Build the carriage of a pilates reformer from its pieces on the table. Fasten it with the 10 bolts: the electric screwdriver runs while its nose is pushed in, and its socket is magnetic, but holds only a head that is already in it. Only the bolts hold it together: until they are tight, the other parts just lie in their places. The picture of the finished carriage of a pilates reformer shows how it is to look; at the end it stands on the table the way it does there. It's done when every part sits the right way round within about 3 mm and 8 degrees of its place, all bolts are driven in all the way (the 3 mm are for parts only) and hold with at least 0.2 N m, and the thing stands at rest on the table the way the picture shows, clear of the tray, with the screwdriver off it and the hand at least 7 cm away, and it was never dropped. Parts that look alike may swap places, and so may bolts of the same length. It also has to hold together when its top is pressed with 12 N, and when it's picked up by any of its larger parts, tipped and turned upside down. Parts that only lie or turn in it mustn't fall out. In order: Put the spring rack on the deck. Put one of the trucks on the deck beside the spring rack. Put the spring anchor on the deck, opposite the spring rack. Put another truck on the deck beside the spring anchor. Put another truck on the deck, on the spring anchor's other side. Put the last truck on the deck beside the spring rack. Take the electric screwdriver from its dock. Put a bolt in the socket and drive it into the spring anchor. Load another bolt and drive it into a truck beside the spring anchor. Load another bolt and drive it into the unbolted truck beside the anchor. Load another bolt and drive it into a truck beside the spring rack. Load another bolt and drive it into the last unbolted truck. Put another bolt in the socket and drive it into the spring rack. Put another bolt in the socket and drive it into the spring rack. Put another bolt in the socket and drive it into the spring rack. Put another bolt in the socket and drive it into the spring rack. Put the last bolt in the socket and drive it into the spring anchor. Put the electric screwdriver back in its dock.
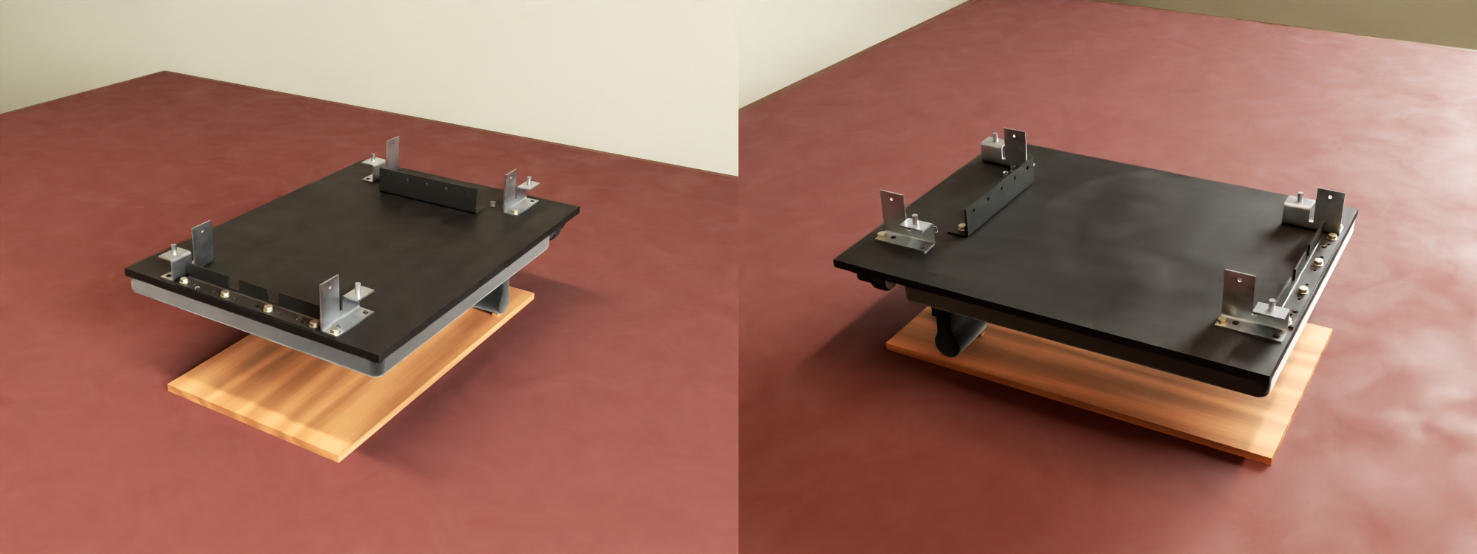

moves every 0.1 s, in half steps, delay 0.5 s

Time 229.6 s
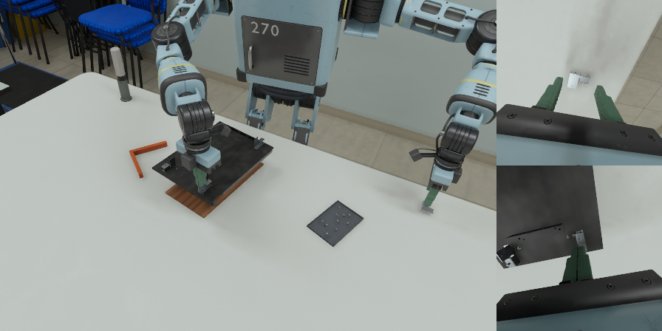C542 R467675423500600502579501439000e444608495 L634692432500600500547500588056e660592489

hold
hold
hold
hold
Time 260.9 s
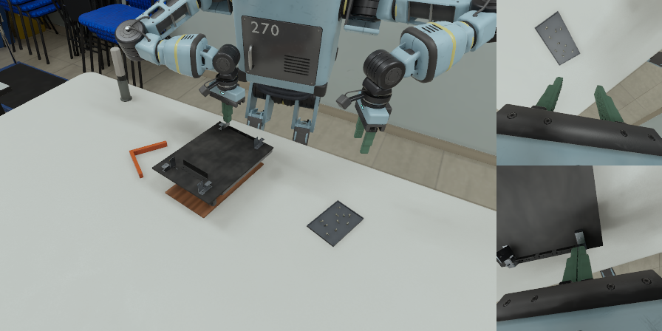C542 R481675499500600500421500561000e409618524 L574649438500600500498500600056e642574469

hold
hold
hold
hold
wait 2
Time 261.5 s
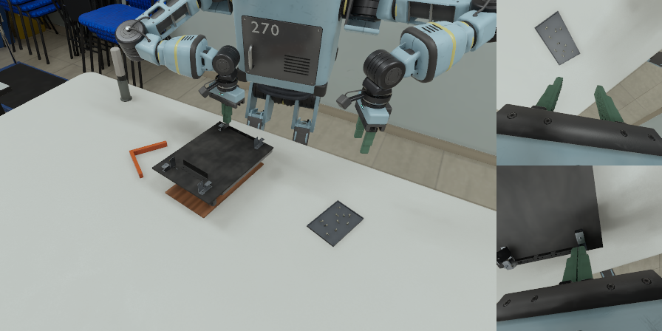C542 R481676499500600500421500561000e408619524 L574649438500600500498500600056e642574469

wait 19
R500506500500498500500
R502504498
R502502498
R503502496
hold
R502504500
hold
R500502500
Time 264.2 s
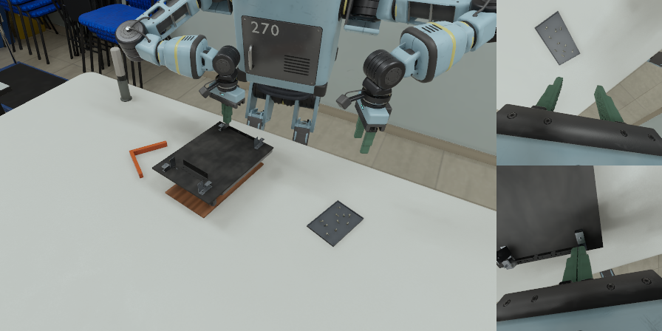C542 R481676499500600500420500560000e409619524 L574649438500600500498500600056e642574469

R498502498
R500502500
hold
hold
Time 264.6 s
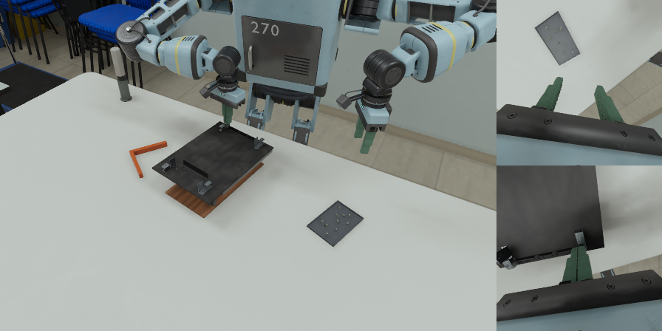C542 R482676498500600500420500560000e409619524 L574649438500600500498500600056e642574469

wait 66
R500504500500500500514 L502502498500500500460
R500504500500500500511 L507510495500500498460
L511514495500500498461
L507510497e502496502
R500498500
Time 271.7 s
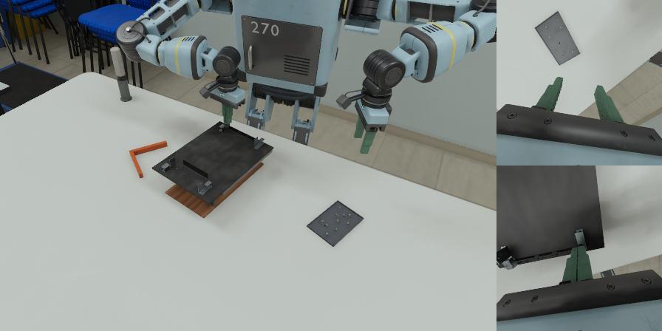C542 R482677498500600500420500560000e409619524 L574649438500600500498500600056e642574469

R500496500
R500496500
R500490498
R500482500
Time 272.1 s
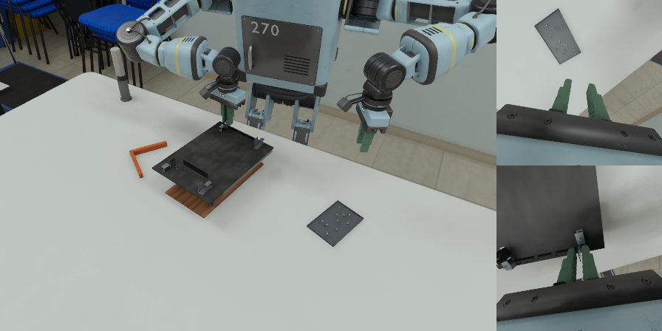C542 R482677498500600500420500560011e409619524 L576650437500600500498500600020e642574469

R500466502
R496452501
R490444499
R478442497500496500540
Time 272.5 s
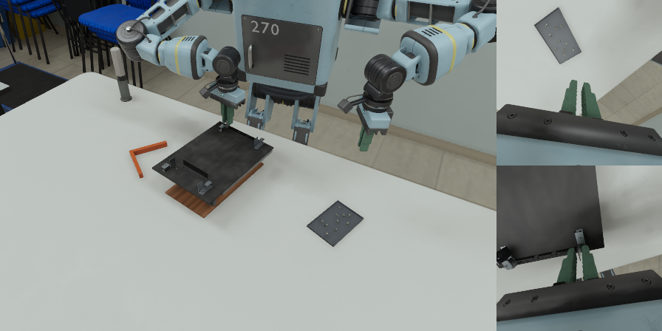C542 R482676498500600500420500560011e409619524 L576651437500600500498500600010e642574469

R456450498500492500540
R434462499500492500540
R417476498500490500540e447462561
R408486497500486500530
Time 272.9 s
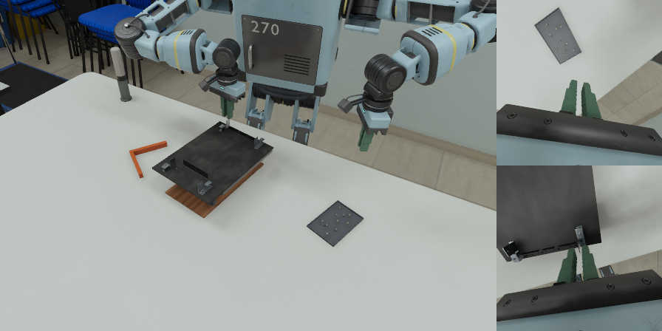C542 R481669498500600499420501561011e408616523 L576651437500600500498500600010e642574469

R403488498502486500500
R403484498500486502500
R411488497500488500500
R417490498500488500500
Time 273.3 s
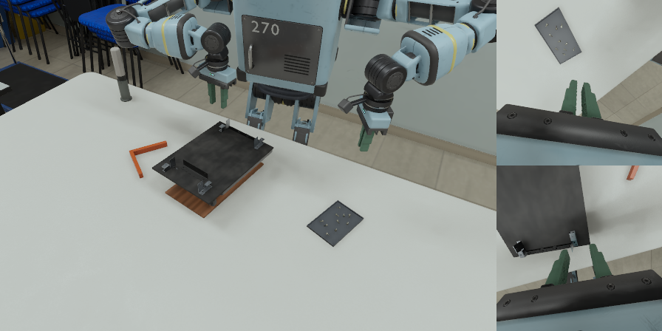C542 R472658498500600499418501557043e401608529 L576651437500600500498500600010e642574469

R413488498500488502500
R408486497500486502500
R408488497500486500500
R405488499500486500500
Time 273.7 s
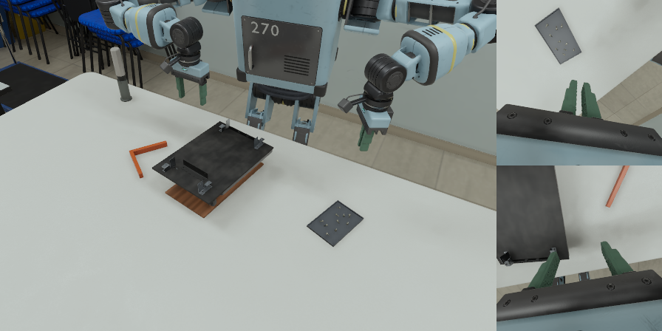C542 R451655498500600499412501548073e391601546 L576651437500600500498500600010e642574469

R403488498500486500500
R401488498500486500500
R403488498500486500500e498482528
R403486498500486502500
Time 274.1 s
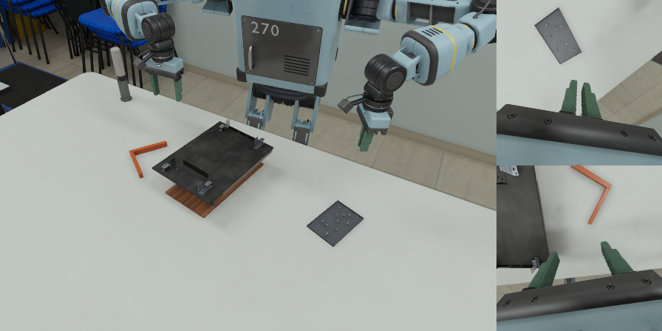C542 R432652497500600499408500539073e387597560 L576651437500600500498500600010e642574469

R405486499500486502500
R403486498500486502500
R404486496500486500500
R406488495500488500500
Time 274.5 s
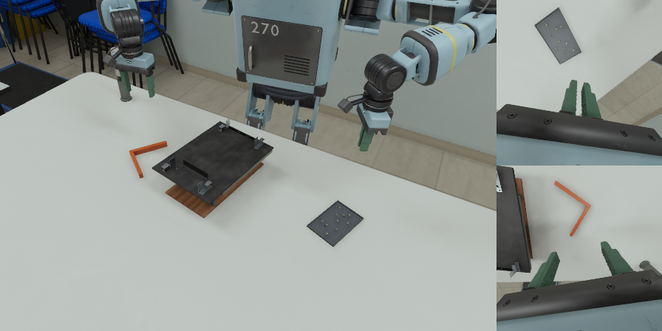C542 R411650497501600499404501529073e386594570 L576651437500600500498500600010e642574469

R414490494500488502500
R418488494500488502500
R409486497500488502500
R405488499500488502500
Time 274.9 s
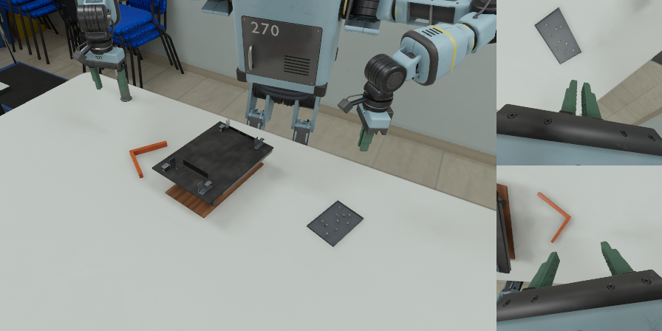C542 R389647497501600499402501519073e386591574 L576651437500600500498500600010e642574469

R411492499500488500500
R427494500500488500500
R446494498500492502500
R468496499502496502500
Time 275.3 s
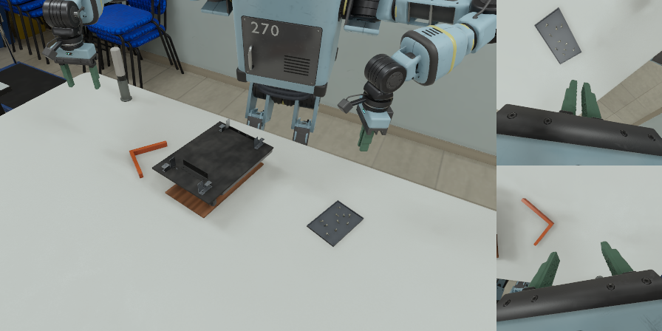C542 R370644496501600500400501510073e386591571 L576651437500600500498500600010e642574469

R486498500
hold
hold
hold
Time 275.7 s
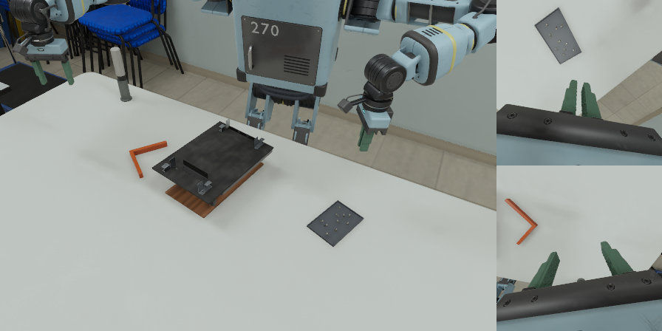C542 R351642496502600500400502500073e386591564 L576651437500600500498500600010e642574469

hold
B500502496
B499507487
B499513474
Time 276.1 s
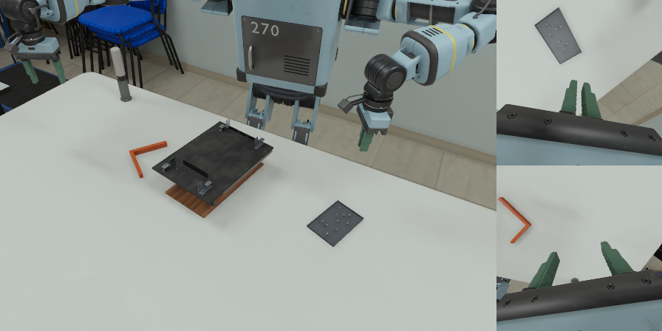C542 R346641496501600500400501499073e386591561 L576651437500600500498500600010e642574469

L504500501 B498519461
B498525451
B498529443
B498532437
B498534433
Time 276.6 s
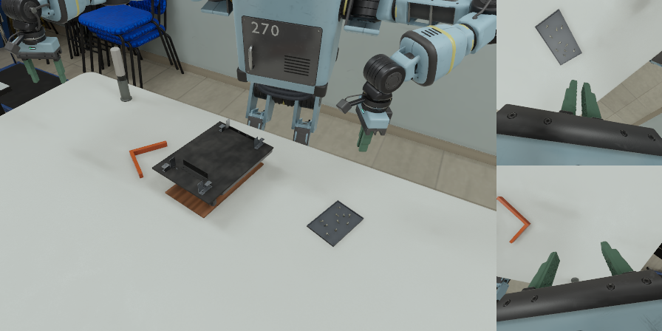C542 R346642498501600500400501500073e388591563 L575651436501600500500500600010e642574467

B499534433
B499533434
B498530439
B498527446
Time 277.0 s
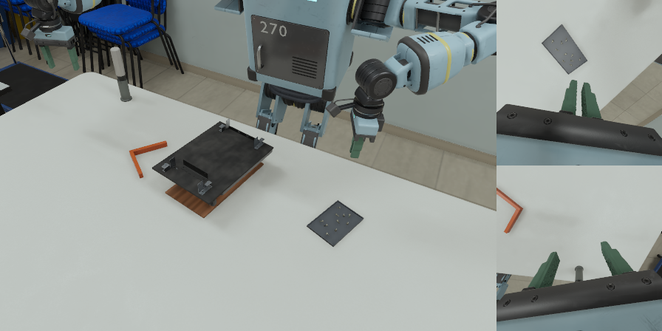C542 R350641523501600500401501515073e400591581 L567651428500600500514500599010e638574449

B499522456
B499517467
B499511479
B499504491
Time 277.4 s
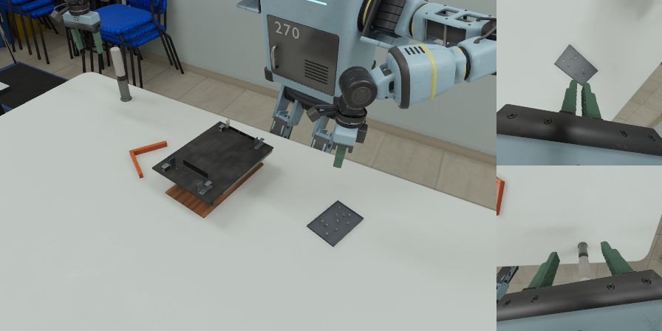C542 R361641555501600500406501534073e421591602 L554651419500600500534500594010e627574425

hold
hold
hold
hold
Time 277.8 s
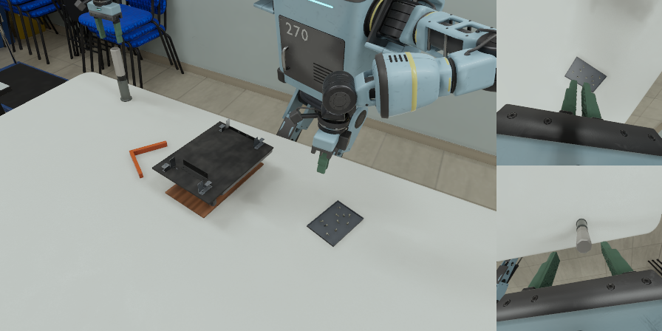C542 R372641576501600500412501547073e439591614 L544651414500600500547500588010e617574409

hold
hold
hold
hold
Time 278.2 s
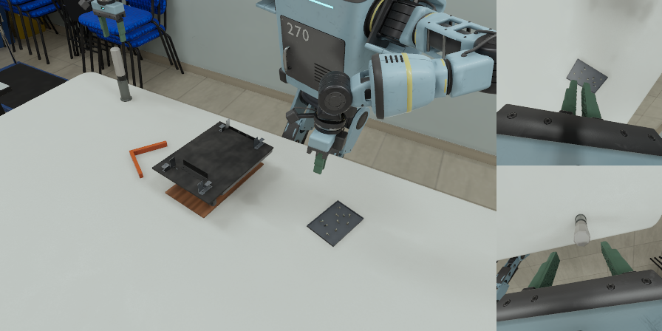C542 R373641579501600500413501549073e440591616 L543651414500600500548500588010e616574408

hold
hold
hold
hold
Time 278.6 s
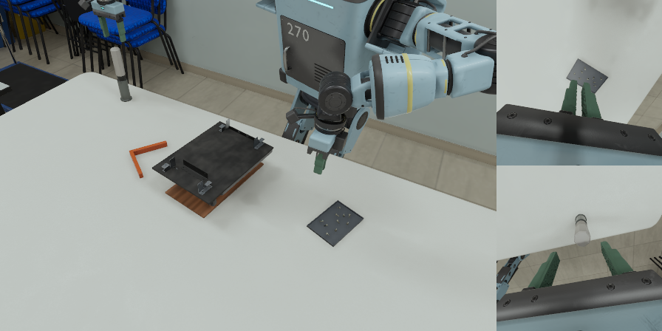C542 R373641579501600500413501549073e440591616 L543651414500600500548500588010e616574408

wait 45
R498508500500506500500
R494516499500514500500
R492532499500522500500
R490546497500526502500
R492558499500524502500
R494562499500516500500
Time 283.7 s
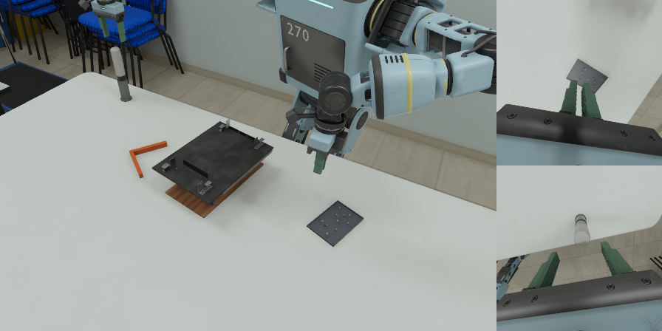C542 R373641579501600500413501549073e441591616 L543651414500600500548500588010e616574408

R498562498500508500500
R501554496
R500538500
R500524500
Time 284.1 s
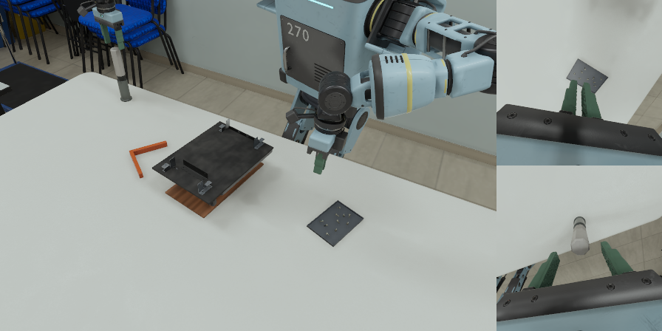C542 R371649578500600500422500563073e440593614 L543651414500600500548500588010e616574408

R500514500
R500508500
hold
hold
